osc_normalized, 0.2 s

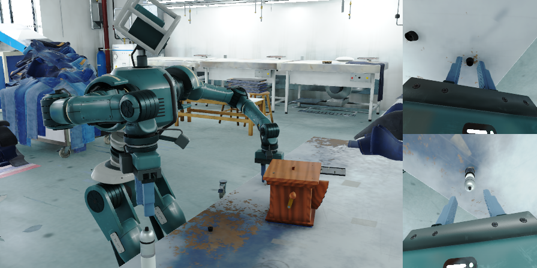R 448 -584 273, 0 0 -100, 76 -65 0, 56. L 401 329 20, 0 0 -100, -100 -9 0, 32. Base. Camera 946 -1248 623, -46 85 -24, 88 47 -2

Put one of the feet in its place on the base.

[0.000, 0.000, 0.000, 0.000, 0.000, 0.000, -0.01, -0.002, 0.002, -0.030, 0.000, 0.000, 0.000, 0.41, 0.000, 0.000, 0.000]
